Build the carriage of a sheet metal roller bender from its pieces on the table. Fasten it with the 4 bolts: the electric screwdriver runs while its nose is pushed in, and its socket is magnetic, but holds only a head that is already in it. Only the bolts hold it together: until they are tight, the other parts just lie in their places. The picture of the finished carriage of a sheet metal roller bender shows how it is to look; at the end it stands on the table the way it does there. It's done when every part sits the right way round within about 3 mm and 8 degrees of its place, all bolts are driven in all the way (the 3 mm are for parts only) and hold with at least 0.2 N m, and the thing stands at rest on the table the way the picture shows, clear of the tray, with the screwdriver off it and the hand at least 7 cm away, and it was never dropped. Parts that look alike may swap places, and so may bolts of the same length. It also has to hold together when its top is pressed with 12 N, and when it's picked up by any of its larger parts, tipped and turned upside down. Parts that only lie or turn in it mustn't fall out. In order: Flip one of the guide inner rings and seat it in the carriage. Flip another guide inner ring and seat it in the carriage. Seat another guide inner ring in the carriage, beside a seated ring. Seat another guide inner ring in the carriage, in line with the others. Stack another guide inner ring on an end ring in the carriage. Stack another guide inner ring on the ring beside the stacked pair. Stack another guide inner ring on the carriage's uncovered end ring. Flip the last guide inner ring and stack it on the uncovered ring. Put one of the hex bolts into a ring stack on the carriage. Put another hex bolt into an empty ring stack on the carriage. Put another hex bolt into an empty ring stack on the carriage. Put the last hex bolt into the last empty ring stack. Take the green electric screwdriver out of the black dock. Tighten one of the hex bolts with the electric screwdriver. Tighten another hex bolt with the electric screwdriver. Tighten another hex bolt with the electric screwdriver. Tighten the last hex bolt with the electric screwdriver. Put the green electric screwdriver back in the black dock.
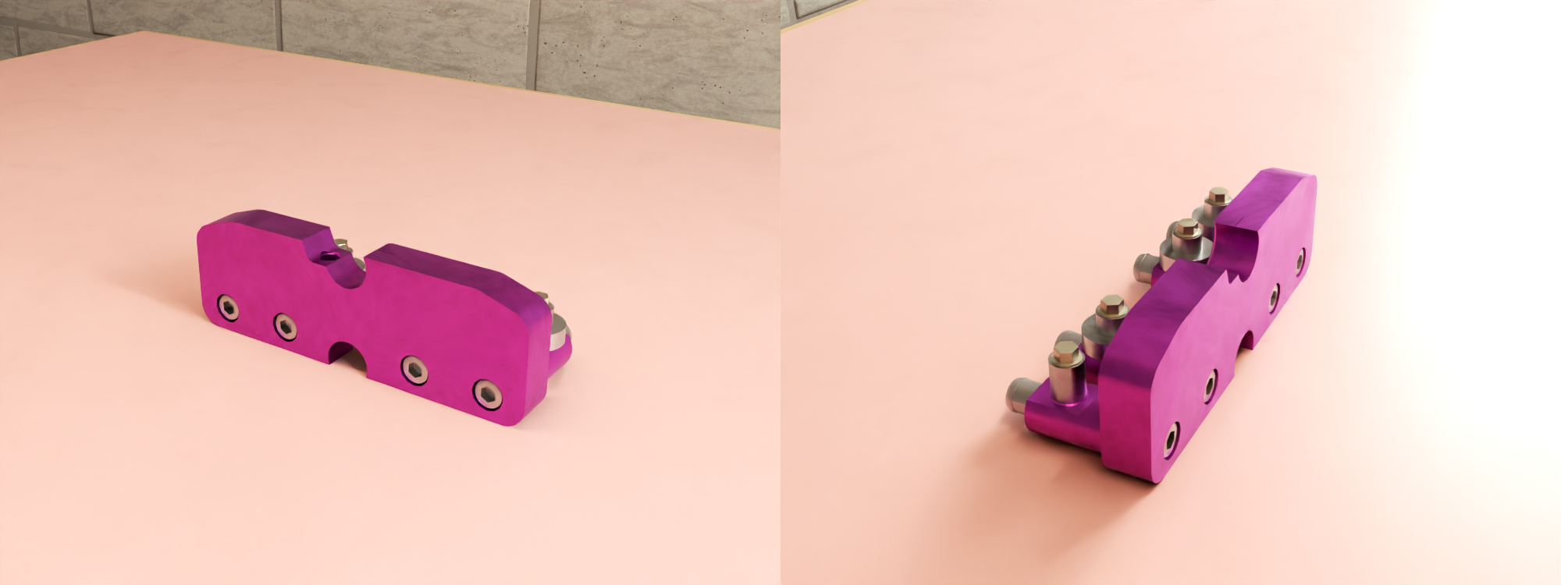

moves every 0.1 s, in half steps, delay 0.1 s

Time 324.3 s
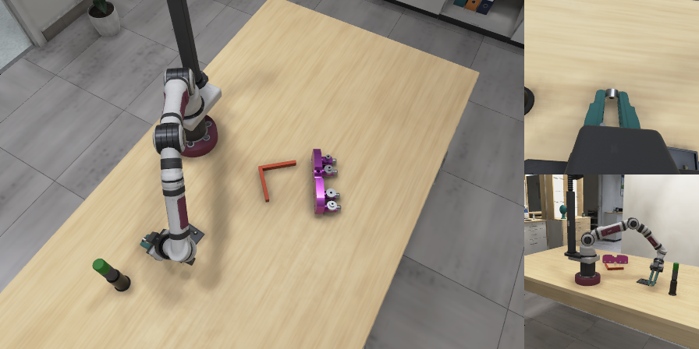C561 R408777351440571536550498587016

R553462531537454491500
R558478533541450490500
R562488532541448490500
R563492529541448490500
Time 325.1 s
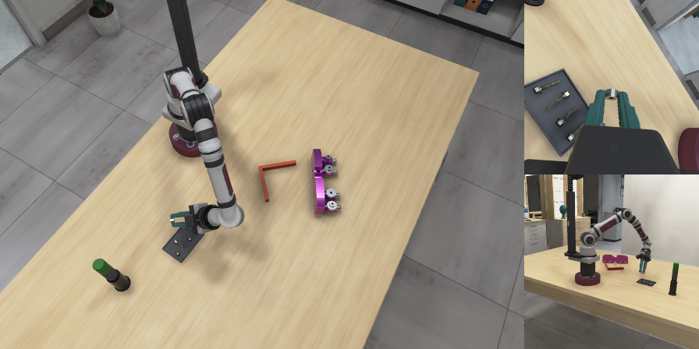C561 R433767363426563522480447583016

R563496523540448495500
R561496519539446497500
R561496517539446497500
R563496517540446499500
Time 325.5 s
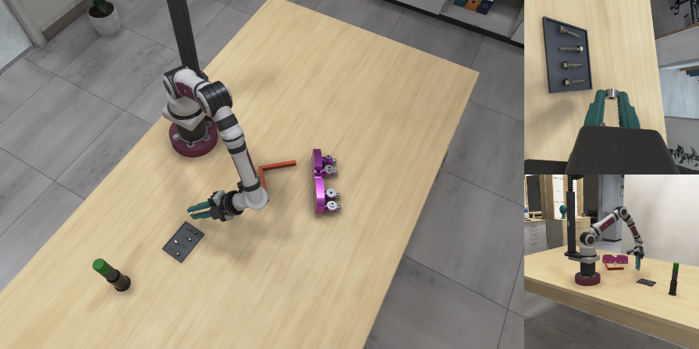C561 R446766367421561509451429550016

R565496516539446502500
R568498515539446502500
R570498514539446503500
R572498513537446504500
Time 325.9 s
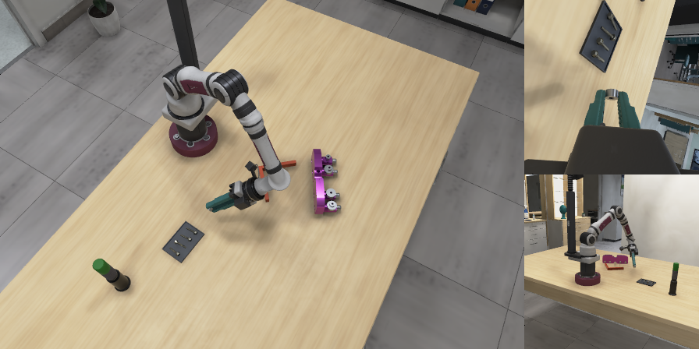C561 R461765371420560493440420504016

R574500513535446505500
R576498512536444507500
R576498512537444509500
R577500514537444509500
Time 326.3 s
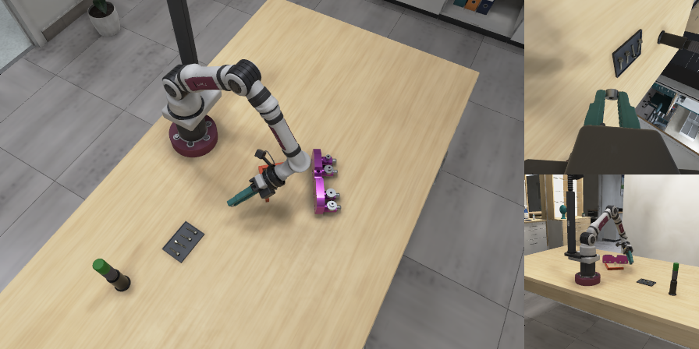C561 R477765374424560477452423459016

R577502516535444509500
R581500515534444512500
R583500514534444514500
R583498514532444514500
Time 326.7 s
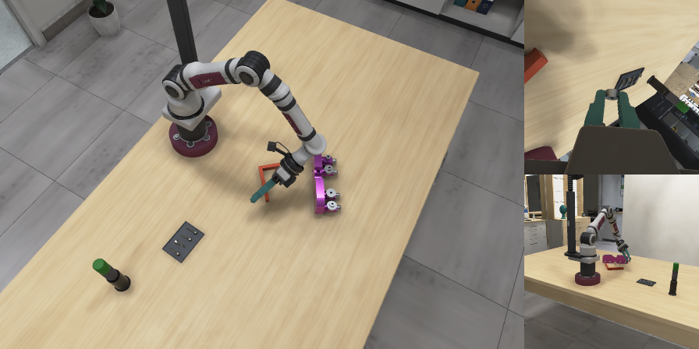C561 R494765378432562462483435426016

R586498515530442515500
R589498514530442515500
R590498516529442516500
R590498516527442518500
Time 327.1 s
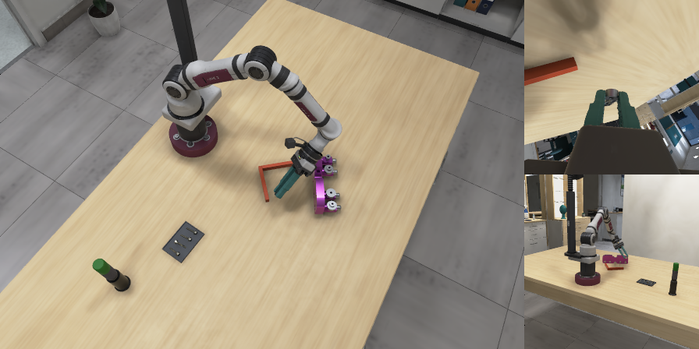C561 R512764382443565450525456414016

R594498516525440519500
R599500517524440519500
R601500518522440520500
R603500518520438521500
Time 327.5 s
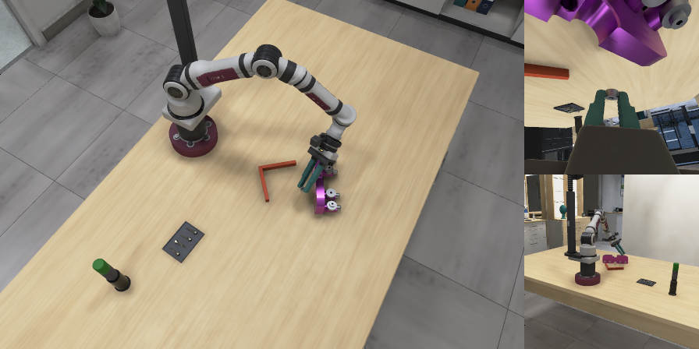C561 R532763386457568441565479427016

R594508516517442518500
R574530513512454515500
R549546508508468510500
R524548502
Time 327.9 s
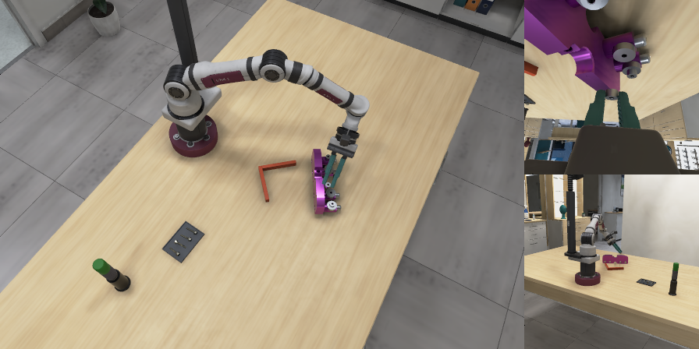C561 R551766390471570435590498457016

R507538502
R502520499
R500506500
hold
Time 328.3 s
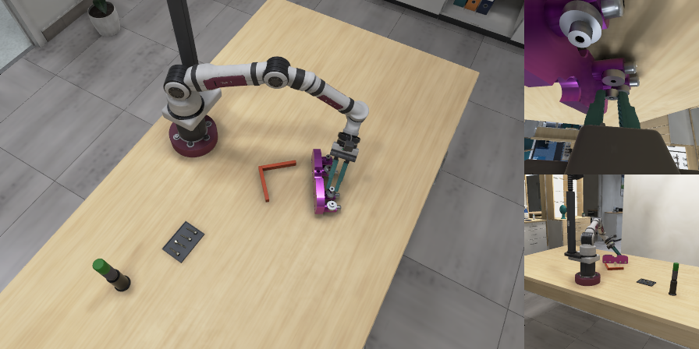C561 R554773390474571434593500463016

hold
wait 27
R500502500
R501508497
R501514497
